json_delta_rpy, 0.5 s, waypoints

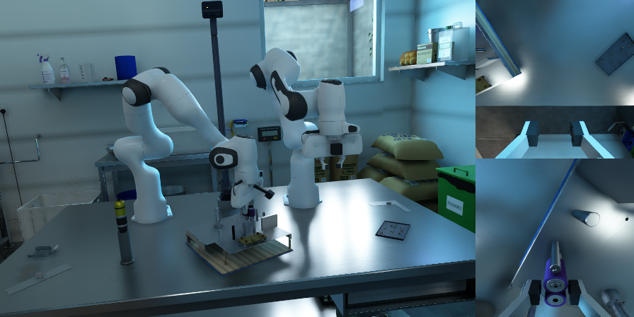R 357 59 111, 0 0 -100, 82 -57 0, 32. L 501 340 289, 0 0 -100, 0 100 0, 36. Camera 1630 -83 572, -98 9 -20, 10 99 -6

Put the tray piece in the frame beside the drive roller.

{"right": {"position": {"x": 2.7, "y": -7.3, "z": 50.8}, "rotation": {"roll": 0.1, "pitch": 0.0, "yaw": -0.9}, "grip": 0.25}, "left": {"position": {"x": 0.0, "y": -0.1, "z": 0.0}}}
